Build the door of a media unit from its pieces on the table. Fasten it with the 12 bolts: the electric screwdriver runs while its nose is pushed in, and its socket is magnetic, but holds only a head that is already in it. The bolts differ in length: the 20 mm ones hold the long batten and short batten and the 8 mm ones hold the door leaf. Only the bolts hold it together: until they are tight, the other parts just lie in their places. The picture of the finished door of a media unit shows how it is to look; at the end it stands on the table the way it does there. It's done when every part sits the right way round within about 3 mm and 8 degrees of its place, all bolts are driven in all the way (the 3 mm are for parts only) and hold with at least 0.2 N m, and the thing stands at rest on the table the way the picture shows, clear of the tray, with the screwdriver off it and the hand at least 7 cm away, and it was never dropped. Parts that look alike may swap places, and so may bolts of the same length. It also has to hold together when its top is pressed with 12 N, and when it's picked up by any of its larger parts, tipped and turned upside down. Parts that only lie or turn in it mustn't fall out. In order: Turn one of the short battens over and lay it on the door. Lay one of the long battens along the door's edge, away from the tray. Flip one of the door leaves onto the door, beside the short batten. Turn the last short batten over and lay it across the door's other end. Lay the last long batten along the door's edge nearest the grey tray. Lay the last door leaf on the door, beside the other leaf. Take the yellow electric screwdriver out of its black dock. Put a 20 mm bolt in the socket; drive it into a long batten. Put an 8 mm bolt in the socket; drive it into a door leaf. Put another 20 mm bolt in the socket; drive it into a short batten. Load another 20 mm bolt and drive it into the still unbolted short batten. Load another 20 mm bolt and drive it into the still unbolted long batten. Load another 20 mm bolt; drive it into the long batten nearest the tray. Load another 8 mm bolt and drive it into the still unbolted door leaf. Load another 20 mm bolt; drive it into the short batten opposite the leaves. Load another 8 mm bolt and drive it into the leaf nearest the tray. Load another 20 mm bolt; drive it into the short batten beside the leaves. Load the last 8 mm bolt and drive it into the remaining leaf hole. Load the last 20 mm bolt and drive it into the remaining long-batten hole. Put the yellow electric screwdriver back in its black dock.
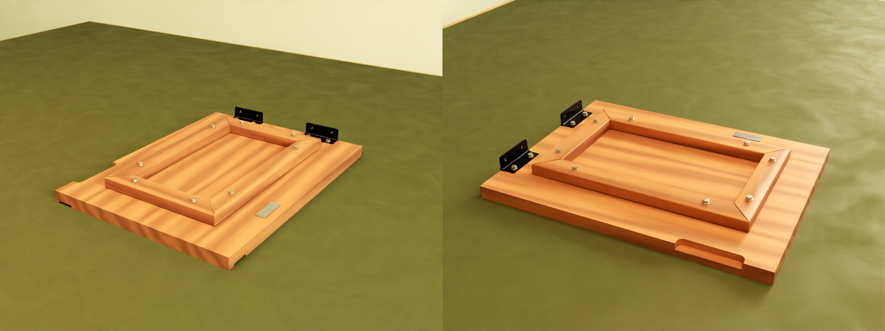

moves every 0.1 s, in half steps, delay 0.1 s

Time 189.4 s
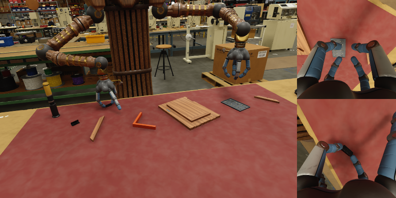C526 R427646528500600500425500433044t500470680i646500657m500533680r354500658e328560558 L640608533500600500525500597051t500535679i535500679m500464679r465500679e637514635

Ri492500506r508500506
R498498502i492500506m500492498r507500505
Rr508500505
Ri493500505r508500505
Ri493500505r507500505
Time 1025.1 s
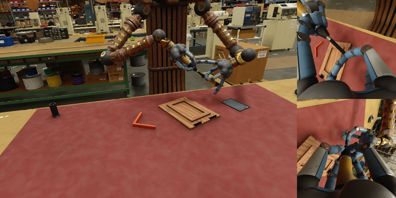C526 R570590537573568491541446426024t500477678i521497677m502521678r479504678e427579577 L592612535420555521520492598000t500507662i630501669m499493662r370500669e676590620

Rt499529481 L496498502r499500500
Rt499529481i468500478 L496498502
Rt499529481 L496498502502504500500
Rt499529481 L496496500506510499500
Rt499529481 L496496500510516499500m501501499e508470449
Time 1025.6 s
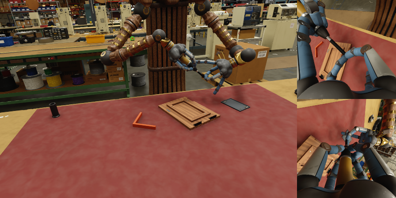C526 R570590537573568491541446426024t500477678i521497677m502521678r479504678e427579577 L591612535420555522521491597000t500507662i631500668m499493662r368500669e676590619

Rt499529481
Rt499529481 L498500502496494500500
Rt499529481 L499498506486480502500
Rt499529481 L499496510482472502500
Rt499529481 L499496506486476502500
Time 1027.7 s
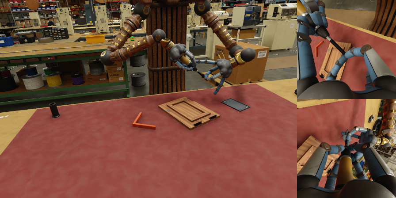C526 R570590537573568491541446426024t500477678i521497677m502521678r479504678e427579577 L592612535419555520519492598000t500507662i634500667m501493662r367500667e676591620

Rt499529481 L522516499m499501499r498500499
Rt499529481 L522520499i502500499
Rt499529481 L520518500m499502498
Rt499529481 L514514500m500502499r499500500e508494497
Rt499529481r540490470 L508508501
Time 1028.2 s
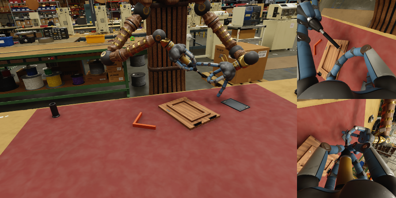C526 R570590537573568491541446426024t500477678i521497677m502521678r479504678e427580577 L597617535419555520519492598000t500507662i636500666m500493662r365500666e677591622

Rt499529481
Rt499529481 Lr497500498
Rt499529481 Lr496500497
Rt499529481
Rt499529481
Rt499529480 Li500500499
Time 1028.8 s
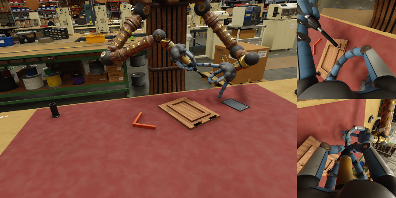C526 R570590537573568491541446426024t500477678i521497677m502521678r479504678e427580577 L598618535419555520519492598000t500507662i636500666m500493662r360500663e678591622

Rt499529480
Rt499529480i469500479
Rt499529481
Rt499529481 Li501500500
Rt499529481
Rt499529481
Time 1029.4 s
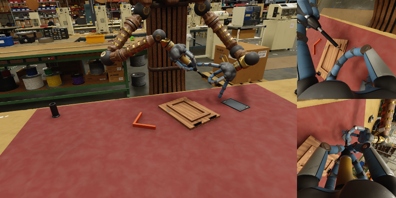C526 R570590537573568491541446426024t500477678i521497677m502521678r479504678e427580577 L598618535419555520519492598000t500507662i636500665m500493662r359500662e678591622

Rt499529481
Rt499529480
Rt499529480
Rt498529480
Rt498529480
Rt498529480
Rt498529481
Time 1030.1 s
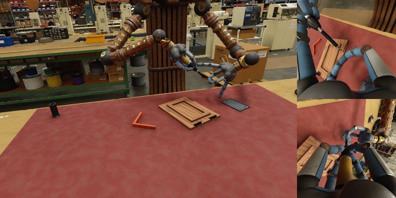C526 R570590537573568491541446426024t500477678i521497677m502521678r479504678e427580577 L598618535419555520519492598000t500507662i637500665m500493662r359500662e678591622

Rt498529481
Rt498529480
Rt498529480
Rt498529480
Rt498529481
Rt498529481
Rt498529481
Rt498529481
Rt498529481i469500480
Rt498529481
Rt498529481r541489470
Rt498529481
Rt498529481
Rt498529481
Rt498529481m495473484
Rt498529481
Rt498529481
Rt498529481
Rt498529481
Rt498529481
Rt498529481
Rt498529481
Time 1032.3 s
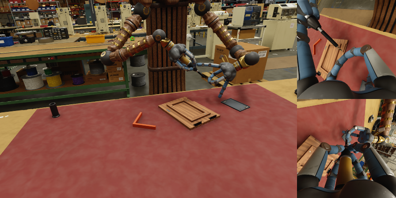C526 R570590537573568491541446426024t500477678i521497677m502521678r479504678e427580577 L598618535419555520519492598000t500507662i637500665m500493662r359500662e678591622

Rt498529481
Rt498529481
Rt498529481
Rt498529481
Rt498529481
Rt498529481
Rt498529481
Rt498529481
Rt498529481
Rt498529481
Rt498529481
Rt498529481
Rt498529481
Rt498529480
Rt498529480
Rt498529480r541489469
Rt498529481
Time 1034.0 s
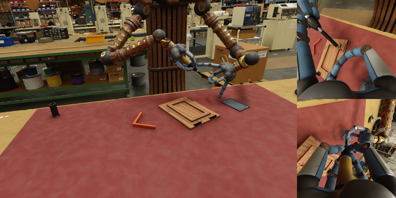C526 R570590537573568491541446426024t500477678i521497677m502521678r479504678e427580577 L598618535419555520519492598000t500507662i637500665m500493662r359500662e678591622

Rt498529481
Rt498529480
Rt498529480i470499480
Rt498529480
Rt498529480
Rt498530480
Rt498530480
Rt498530480
Rt498529480
Rt498529480
Rt498530480
Rt498530480
Rt498530480
Rt498530480
Rt498530480
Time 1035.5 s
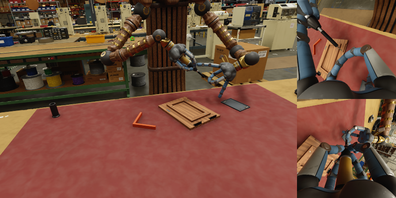C526 R570590537573568491541446426024t500477678i521497677m502521678r479504678e427580577 L598618535419555520519492598000t500507662i637500665m500493662r359500662e678591622

Rt498530480
Rt498530480
Rt498530480
Rt498530480
Rt498530480
Rt498530480
Rt498530480
Rt498530480
Rt498530481i470500481
Rt498530481
Rt498530481
Rt498530481
Rt498530481
Rt498530481
Rt498530481
Rt498530481
Rt498530481
Rt498530481m495474485
Rt498530481
Rt498530480
Rt498530480
Rt498530480
Rt498530480
Rt498530480
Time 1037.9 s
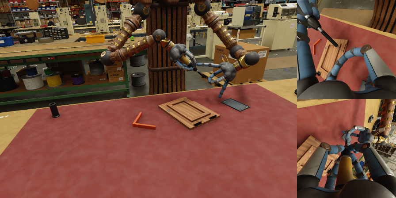C526 R570590537573568491541446426024t500477678i521497677m502521678r479504678e427580577 L598618535419555520519492598000t500507662i637500665m500493662r359500662e678591622

Rt498530480
R490498503t498530480 L504498502t500501500i502500499m500500499r499500499
R478498505t498530480 L510496501t500503500i506500496m500497500r497500497
R460496505t498530480 L520494500498502500500t500505500i508500493m500495500r495500495
R446496504500500502500t498530480 L528492499t500505501i506500494m500495501
R437502498499498510500t498530480 L532494494490508497500
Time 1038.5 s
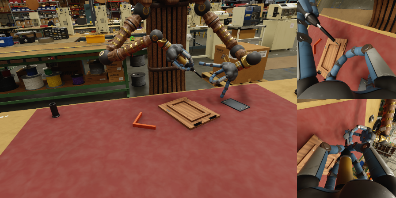C526 R564590538573568491540446426024t500477678i521497677m502521678r479504678e423579581 L601617534419555521520493598001t500510662i641500662m500490662r356500659e678590622

R434508486498494520500t498530480e462444482 L533498488479514496500i503500497
R438512467498490536500t498530480 L534504480467524494500i503500497
R444516452498488551500t498530480 L531508476457534493500i503500497
R453520441497486561500t498530480i471500481 L527510475453540492500i506500495
R458520437498482567500t498530480 L527512473450542490500i507500494e516468470
